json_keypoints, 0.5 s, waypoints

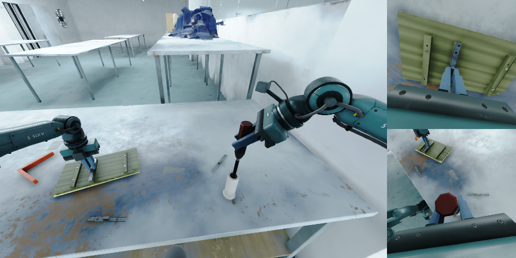R 424 -170 1024, 32 57 -75, 87 -49 1, 30. L 575 378 807, 0 0 -100, 27 -96 0, 7. Base. Camera 117 -9 1289, 82 -8 -57, -10 -99 0
{"right": {"points": [385.0, -238.0, 1114.4, 402.4, -157.5, 1023.7, 445.6, -181.8, 1023.9]}, "left": {"points": [575.7, 377.7, 927.2, 578.8, 365.0, 807.1, 571.6, 390.7, 807.2]}, "base": [0.0, 0.0, 0.000]}

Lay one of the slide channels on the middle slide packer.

{"right": {"points": [385.7, -238.1, 1049.6, 415.2, -164.7, 958.8, 432.8, -174.6, 958.8]}, "left": {"points": [575.3, 375.8, 923.2, 577.5, 366.2, 803.2, 572.4, 385.5, 803.2]}, "base": [0.0, -0.1, 0.000]}
